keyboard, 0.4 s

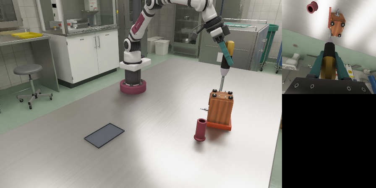R 350 219 770, 49 85 -18, 34 0 94, 33. Camera 530, 0 43 90, 100 0 0

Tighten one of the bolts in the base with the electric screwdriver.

> a1 f7 w1 x33
